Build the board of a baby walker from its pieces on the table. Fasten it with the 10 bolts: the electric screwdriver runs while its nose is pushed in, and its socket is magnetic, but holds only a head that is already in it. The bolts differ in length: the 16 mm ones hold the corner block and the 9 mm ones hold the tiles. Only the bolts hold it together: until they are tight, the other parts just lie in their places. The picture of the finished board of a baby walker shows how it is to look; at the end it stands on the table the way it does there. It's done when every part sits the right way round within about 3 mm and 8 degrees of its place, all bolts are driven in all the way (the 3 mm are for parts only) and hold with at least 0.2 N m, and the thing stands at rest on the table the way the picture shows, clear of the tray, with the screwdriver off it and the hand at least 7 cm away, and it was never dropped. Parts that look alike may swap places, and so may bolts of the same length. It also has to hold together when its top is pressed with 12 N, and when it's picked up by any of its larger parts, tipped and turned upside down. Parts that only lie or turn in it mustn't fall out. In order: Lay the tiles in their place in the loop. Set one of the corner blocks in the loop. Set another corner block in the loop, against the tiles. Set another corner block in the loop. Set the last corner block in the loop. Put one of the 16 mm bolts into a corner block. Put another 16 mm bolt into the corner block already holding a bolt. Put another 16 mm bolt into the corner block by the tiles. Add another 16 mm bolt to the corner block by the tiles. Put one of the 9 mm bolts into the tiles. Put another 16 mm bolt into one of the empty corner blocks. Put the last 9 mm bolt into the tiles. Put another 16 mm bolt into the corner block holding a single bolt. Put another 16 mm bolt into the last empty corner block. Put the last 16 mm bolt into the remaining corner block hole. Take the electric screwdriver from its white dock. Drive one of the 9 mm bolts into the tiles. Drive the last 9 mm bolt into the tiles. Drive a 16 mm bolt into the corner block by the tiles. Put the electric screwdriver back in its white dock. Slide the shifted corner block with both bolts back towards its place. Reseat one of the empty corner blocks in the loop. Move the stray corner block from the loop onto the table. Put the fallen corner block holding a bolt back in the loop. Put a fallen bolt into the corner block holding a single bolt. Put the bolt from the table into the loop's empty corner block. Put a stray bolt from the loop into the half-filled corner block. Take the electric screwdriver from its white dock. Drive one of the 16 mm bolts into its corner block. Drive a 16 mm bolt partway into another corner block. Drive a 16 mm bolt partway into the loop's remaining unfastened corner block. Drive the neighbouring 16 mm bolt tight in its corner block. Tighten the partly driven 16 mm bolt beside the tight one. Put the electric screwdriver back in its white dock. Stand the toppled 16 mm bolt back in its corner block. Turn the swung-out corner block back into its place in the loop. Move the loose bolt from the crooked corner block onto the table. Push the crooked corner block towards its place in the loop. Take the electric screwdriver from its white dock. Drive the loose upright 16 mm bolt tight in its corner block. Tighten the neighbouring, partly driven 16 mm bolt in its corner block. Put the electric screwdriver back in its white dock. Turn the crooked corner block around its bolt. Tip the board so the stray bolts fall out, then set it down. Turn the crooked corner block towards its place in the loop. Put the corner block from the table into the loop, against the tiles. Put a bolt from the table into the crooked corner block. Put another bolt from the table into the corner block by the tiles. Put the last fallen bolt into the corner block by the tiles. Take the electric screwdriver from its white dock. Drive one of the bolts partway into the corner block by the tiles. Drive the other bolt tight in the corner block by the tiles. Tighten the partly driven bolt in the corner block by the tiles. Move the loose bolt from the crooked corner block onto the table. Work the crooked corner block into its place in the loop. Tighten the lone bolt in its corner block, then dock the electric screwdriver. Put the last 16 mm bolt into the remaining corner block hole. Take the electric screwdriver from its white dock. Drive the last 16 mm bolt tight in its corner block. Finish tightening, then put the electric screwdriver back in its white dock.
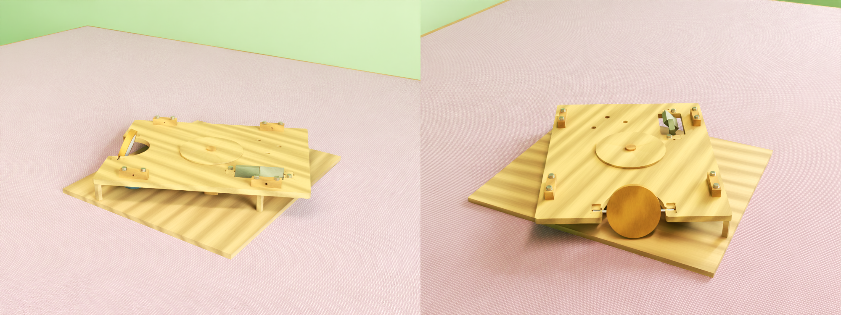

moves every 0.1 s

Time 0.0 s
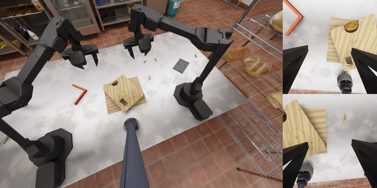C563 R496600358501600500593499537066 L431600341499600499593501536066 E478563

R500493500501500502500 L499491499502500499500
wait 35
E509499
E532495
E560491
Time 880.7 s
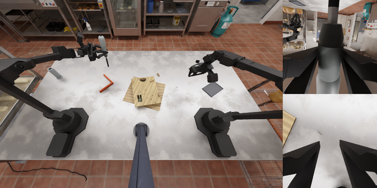C560 R586633358484596521595509531030 L439605390594512532467505594029 E500560

R540489498500521496500 L443483532504488497500
R540489497500522496500 L441483529504488497500
R540489495500522496500 L440483526504488497500
R537490493500521496500 L438484524504488497500
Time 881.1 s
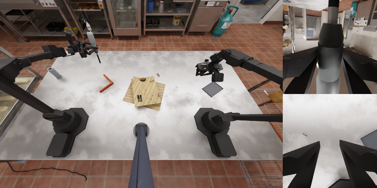C560 R599631357494597522600505506030 L420604399589510545455504589029 E500560

R533490493500519496500 L437483521504487498500
R527491494500516496500 L436483518504487498500
R521492495501512497500 L435484515505488498500
R514493497501507498500 L434485512505488498500
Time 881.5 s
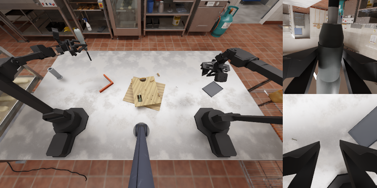C560 R607630356502598522599501489030 L399603404582508557443504582029 E500560

R508494498502504499500 L432485509505488499500
R504495499 L432485505505488499500
L434485501505488499500
L436485498504488499500
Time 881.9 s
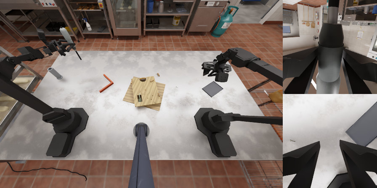C560 R608630355503598522599500486030 L378602406573506568432504573029 E500560

L437485495504488500500
L437485492505488500500
L436484490505488500500
L436484487505488500500
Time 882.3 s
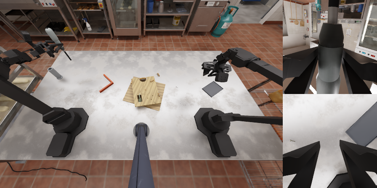C560 R608630355503598522599500486030 L358601403563504577423503563029 E500560

L436483484505488500500
L436484481504488500500
L437485478504488501500
L439486475504488501500
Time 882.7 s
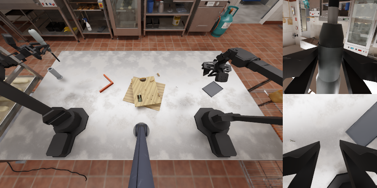C560 R608630355503598522599500486030 L338599397552503585415502552029 E500560

L442487473504488502500
L447491473504489501500
L456497476504490501500
L468502482504493500500
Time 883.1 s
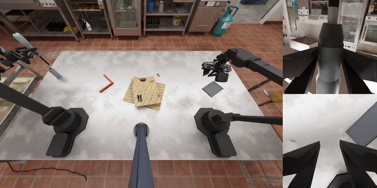C560 R608630355503598522599500486030 L321600388541502591409502541029 E500560

L482506489
L493506495
hold
hold
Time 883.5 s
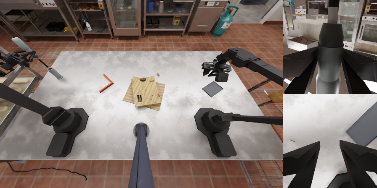C560 R608630355503598522599500486030 L318604386539501592408502539029 E500560

hold
L499492500
hold
hold
hold
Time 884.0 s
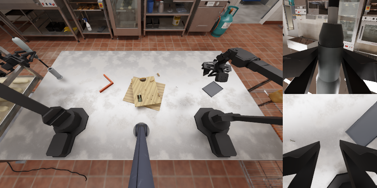C560 R608630355503598521599500486030 L318605386539501592408502539029 E500560

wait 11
L500496501502499501500
L500502502
L500514502
L500524503
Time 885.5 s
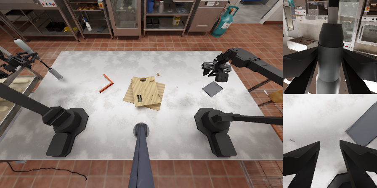C560 R608630355503598521599500486030 L318608386539502592408501539029 E500560

L500532502502500500500
L501536502502500500500
L501536501
L501535502502500500500
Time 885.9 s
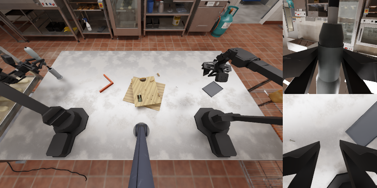C560 R608630355503598521599500486030 L318622387539502592408501539029 E500560

L501530502
L501523501
L501515500
L500510500502500500500
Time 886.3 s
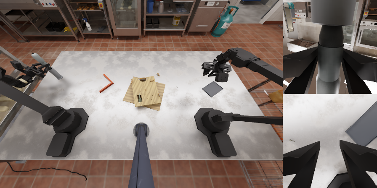C560 R608630355503598521599500486030 L318632387539502592408501539029 E500560

L500506500
L499505500
L500503501
hold
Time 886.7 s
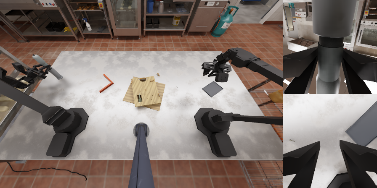C560 R608630355503598521599500486030 L318634386540501592408501540029 E500560

hold
hold
hold
hold
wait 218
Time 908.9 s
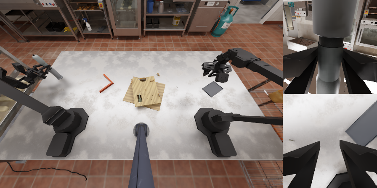C560 R609630355503598521599500486030 L318634386540500592408502540029 E500560

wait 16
R499495503501499500500
R496496505500496501500
R493498506499492501500
R489499507498488502500
R485501507497485503500
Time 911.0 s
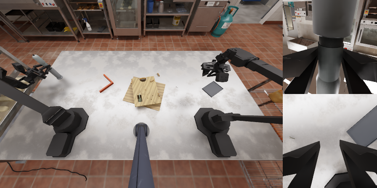C560 R607631355501598519600500494030 L318634386540500592408502540029 E500560

R482502507497481504500
R480503507496480505500
R479503507496479505500
R478503508497479505500
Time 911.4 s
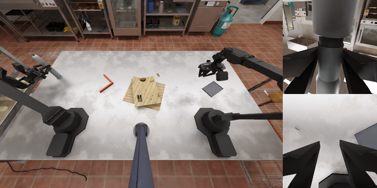C560 R602633356494599513599504516030 L318634386540500592408502540029 E500560

R478503508497478506500
R478503508498478507500
R479502507498479507500
R478502507499479507500
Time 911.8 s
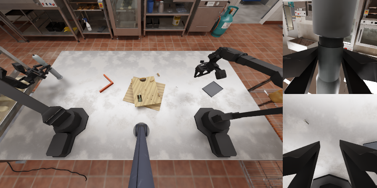C560 R596636358485599506591511540030 L318634386540500592408502540029 E500560

R478503507499479508536
R478503507499479508500
R478502507499479509500
R478502507500479509500
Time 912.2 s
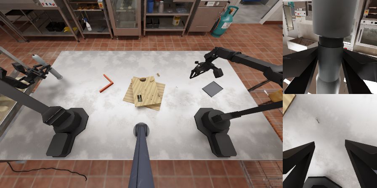C560 R590639359477597498578519560050 L318634386540500592408502540029 E500560

R477501507501479510500
R477502507502480510500
R477502507502480510500
R477502507502480511500
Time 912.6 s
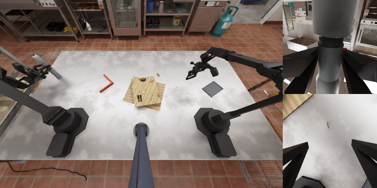C560 R583641360469595492559526577066 L318634386540500592408502540029 E500560

R477502507502480511500
R477502507503480512500
R477501508504481512500
R478501508505481512500
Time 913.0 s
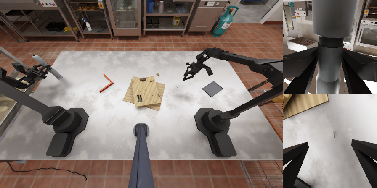C560 R577644361460591485535530588066 L318634386540500592408502540029 E500560

R478501507505482513500
R478501507505482513500
R477501507505482513500
R477501508506482514500
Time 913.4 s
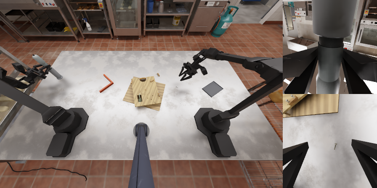C560 R571646362453586479512530595066 L318634386540500592408502540029 E500560

R477501508507482514500
R477500509507483515500
R477500509508484515500
R477500509508484515500
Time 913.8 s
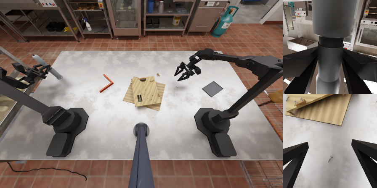C560 R564648364445579474488523597066 L318634386540500592408502540029 E500560

R478500509509484515500
R478501509509485516500
R479502509509485516500
R479506509510486516500
